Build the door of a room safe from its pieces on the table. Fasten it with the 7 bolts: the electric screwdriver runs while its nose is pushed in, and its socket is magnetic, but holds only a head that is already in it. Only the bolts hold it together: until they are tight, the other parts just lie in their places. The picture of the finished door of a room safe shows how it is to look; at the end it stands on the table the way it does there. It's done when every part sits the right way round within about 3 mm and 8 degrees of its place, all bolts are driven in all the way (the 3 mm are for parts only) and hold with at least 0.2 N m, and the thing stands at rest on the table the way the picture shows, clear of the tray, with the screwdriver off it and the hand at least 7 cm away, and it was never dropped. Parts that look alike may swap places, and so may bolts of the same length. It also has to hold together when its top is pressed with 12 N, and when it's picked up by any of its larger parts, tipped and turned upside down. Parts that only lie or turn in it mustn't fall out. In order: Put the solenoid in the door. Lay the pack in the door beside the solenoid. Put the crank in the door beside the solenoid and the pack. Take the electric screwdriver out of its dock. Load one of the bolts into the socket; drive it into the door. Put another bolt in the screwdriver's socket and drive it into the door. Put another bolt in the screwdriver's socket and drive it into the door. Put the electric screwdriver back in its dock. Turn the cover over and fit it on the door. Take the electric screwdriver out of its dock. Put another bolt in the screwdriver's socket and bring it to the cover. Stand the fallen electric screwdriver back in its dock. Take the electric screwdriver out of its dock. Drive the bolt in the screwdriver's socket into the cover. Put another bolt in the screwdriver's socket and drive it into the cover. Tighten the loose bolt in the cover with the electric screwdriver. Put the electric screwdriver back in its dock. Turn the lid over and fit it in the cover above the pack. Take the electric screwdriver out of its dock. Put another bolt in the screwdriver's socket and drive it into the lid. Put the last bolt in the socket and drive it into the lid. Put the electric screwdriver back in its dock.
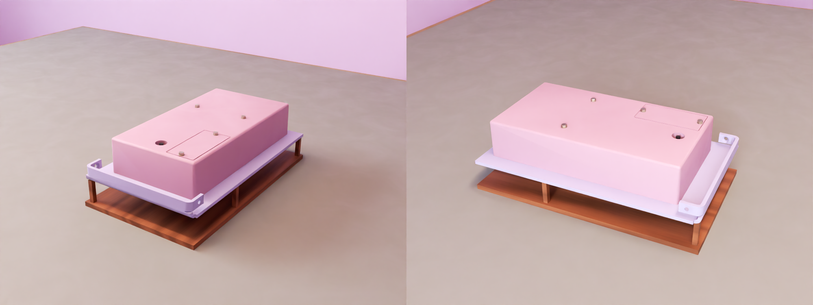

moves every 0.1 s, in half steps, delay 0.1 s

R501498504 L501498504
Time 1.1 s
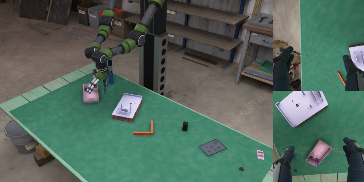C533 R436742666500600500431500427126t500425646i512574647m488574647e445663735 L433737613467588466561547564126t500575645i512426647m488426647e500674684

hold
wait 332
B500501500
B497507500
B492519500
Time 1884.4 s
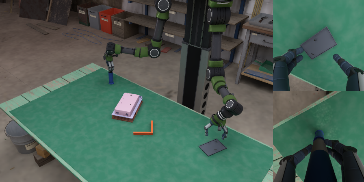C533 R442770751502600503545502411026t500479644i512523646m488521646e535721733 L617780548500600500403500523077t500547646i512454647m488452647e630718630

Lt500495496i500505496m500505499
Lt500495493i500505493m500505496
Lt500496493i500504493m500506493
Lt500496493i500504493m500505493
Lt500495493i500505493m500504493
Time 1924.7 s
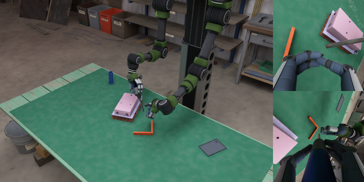C533 R499753631527564428561430461026t500478644i512522646m488521645e547722731 L516778602456583533498462592000t500503628i512497630m488497630e598711626

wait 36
L500498500502502502500
L494498501507504507500
L490498500512506510500
L486500500518508513500
L484500497518508513500
L484500499516508511500
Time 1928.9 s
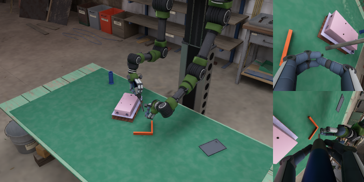C533 R499753631527564428561430461026t500478644i512522646m488521645e547722731 L513779602452576543505453588000t500503628i512497630m488497630e594707620

L486498501511506508500
Ri500484494 L489494506
L492492509
L496492509
Rt500520492 L499492508
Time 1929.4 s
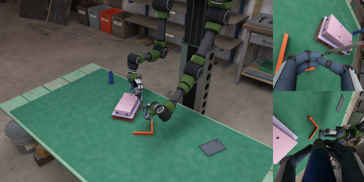C533 R499753631527564428561430461026t500478644i512522646m488521645e547722731 L511778603451573547508450586000t500503628i512497630m488497630e589703616

L501494506
hold
L501498504
hold
L501500504
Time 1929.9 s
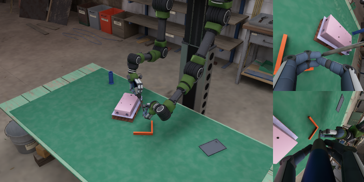C533 R499753631527564428561430461026t500478644i512522646m488521645e547722731 L511778603451573547508450586000t500503628i512497630m488497630e590703617

L501500504498500500500
L502498502490502498500
L502496502482502499500
L502494500474504497500
L502492500472504497500
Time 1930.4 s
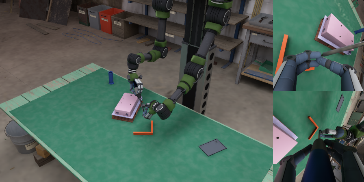C533 R499753631527564428561430461026t500478644i512522646m488521645e547722731 L511778603452577542508457590000t500503628i512497630m488497630e592706620

L502492500472504495500
L502494500476502496500
hold
hold
hold
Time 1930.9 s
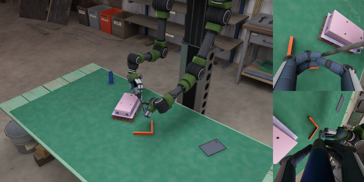C533 R499753631527564428560430461026t500478645i512522646m488521645e547722731 L511777603454583531509470595000t500503628i512497630m488497630e595710625

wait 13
L502498502
L502498502498498502500
L502498502497496506500
Rm500488497 L502498502496492509500
L502498502496490513500
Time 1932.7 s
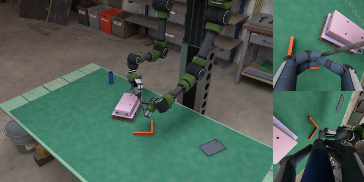C533 R499753631527564428560430461026t500478644i512522646m488521645e547722731 L511777603453583530508470595000t500503628i512497630m488497630e596711627

L501500504495488517500
L503500505493486517500
L502498502493484519500
L504498503493484519500
L504498503495484519500
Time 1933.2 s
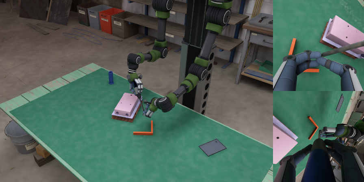C533 R499753631527564428560430461026t500479644i512522646m488521646e547722731 L510777603442579522503475597000t500503628i512497630m488497630e603715632

L504498503495484519500
L502498502493484519500
Ri500484495 L502500502493486519500
Rm500487496 L502500502493486517500
L502498502495488515500
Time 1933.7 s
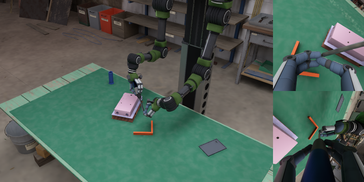C533 R499753631527564428560430461026t500479644i512522646m488521646e547722731 L510777603431571512495479598000t500503628i512497630m488497630e609718638

L501500504496490511500
hold
hold
hold
hold
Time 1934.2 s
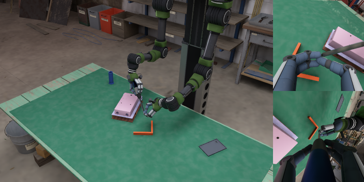C533 R499753631527564428560430461026t500479644i512522646m488521646e547722731 L510778603426567507492481598000t500503628i512497630m488497630e612719640

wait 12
L502498502500498502500
L502498502499496506500
L502498502496494509500
L502498502496490511500
L502498502493488515500
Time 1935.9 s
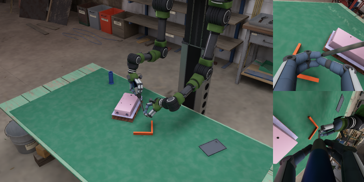C533 R499753631527564428561430461026t500479644i512522646m488521646e547722731 L510777603424564504490481598000t500503628i512497630m488497630e613719642

L501500504495486517500
L501500504493486519500
L501500504493486519500
L501500504493484517500
L500498502495484519500
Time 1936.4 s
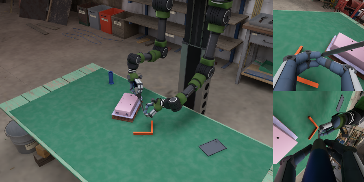C533 R499753631527564428561430461026t500479644i512522646m488521646e547722731 L510778603416554493481484597000t500503628i512497630m488497630e618720646

L502500502495484519500
L502500502495486519500
L502500502493486517500
L502498502493486515500
L502498502494488513500
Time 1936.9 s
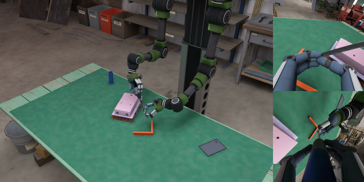C533 R499753631527564428561430461026t500479644i512522646m488521646e547722731 L509777603412543482474485595000t500503628i512497630m488497630e621721650

L502498502496492509500
hold
hold
hold
hold
hold
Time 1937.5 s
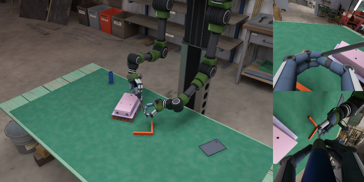C533 R499753631527564428560430461026t500479644i512522646m488521646e547722731 L509777603411540480472485595000t500503628i512497630m488497630e622721651

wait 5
L502500500
L502502498
hold
L502502498
hold
hold
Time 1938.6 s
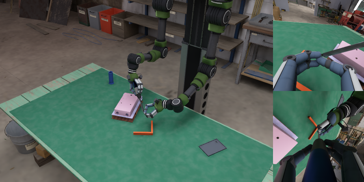C533 R499753631527564428561430461026t500479644i512522646m488521646e547722731 L510778602411540480472485595000t500503628i512497630m488497630e622721651

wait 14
L501496504500498502500
L501496506499496504500
L501496508497494508500
L499496506496490511500
L499496504495488515500
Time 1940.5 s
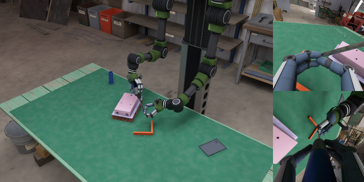C533 R499753631527564428561430461026t500479644i512522646m488521646e547722731 L509778603410538477470485594000t500503628i512497630m488497630e623721652

L500498502493486517500
L500500502493486519500
L502500502493484519500
L502500502493484519500t500490492i500509494m500509494
L502500502493484519500t500492495i500508496m500507496
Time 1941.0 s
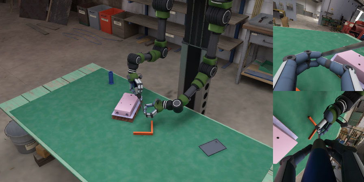C533 R499753631527564428560430461026t500479644i512522646m488521646e547722731 L509777603409525467462485591000t500503628i512497630m488497630e623721653

L501500504493486519500t500499499i500502499m500502499
L502500502495486519500t500499500i500501499m500501500
L500500502495486517500i500501499m500501500
L500500502495486515500t500498499i500502499m500502499
L502500502496488511500
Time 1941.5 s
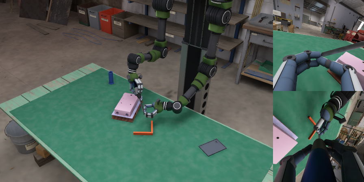C533 R499753631527564428561430461026t500479644i512522646m488521646e547722731 L509777603411512456455484588000t500503628i512497630m488497630e622721652

L502498502496492509500t500499499i500502499
Lm500502499
L502498500
Lt500498498i500502498
Lm500503498
